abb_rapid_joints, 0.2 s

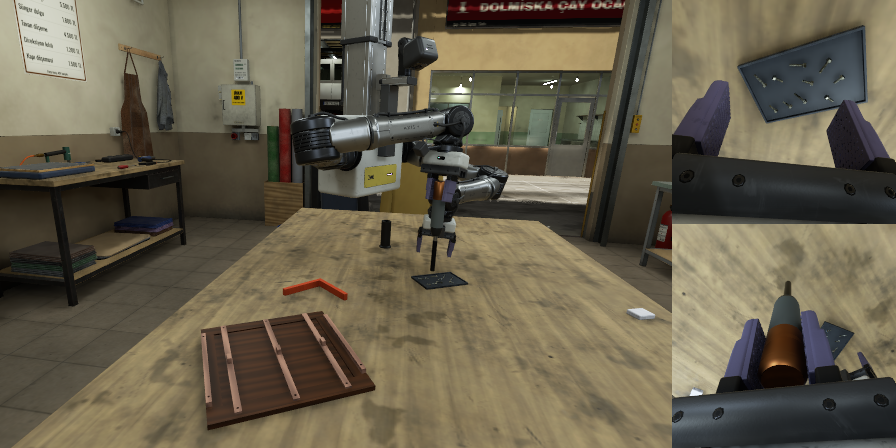R joints 102 58 -90 114 93 -107 -36, 463 -323 1075, 0 -21 -98, -100 0 0, 30. L joints 74 5 -93 104 81 -90 38, 354 -85 861, -12 3 -99, 87 48 -9, 84. Torso joints 292. Base. Camera 848 -1181 1235, -61 75 -25, 77 64 2
T_ROB_R: MoveAbsJ [102.3,58.4,-89.6,113.8,93.4,-107.1,-35.6], vmax, fine, tool0;
T_ROB_R: g_MoveTo 30.2;
T_ROB_L: MoveAbsJ [74.2,4.8,-93.5,104.0,80.8,-90.1,38.2], vmax, fine, tool0;
T_ROB_L: g_MoveTo 84.4;
Set_torso [291.5];
Set_base [0.0,0.0,0.0];

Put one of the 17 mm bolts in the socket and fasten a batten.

T_ROB_R: MoveAbsJ [102.4,58.4,-89.6,113.7,93.5,-107.2,-35.6], vmax, fine, tool0;
T_ROB_R: g_MoveTo 0.2;
T_ROB_L: MoveAbsJ [73.6,6.5,-94.8,104.7,80.3,-85.2,18.5], vmax, fine, tool0;
T_ROB_L: g_MoveTo 82.9;
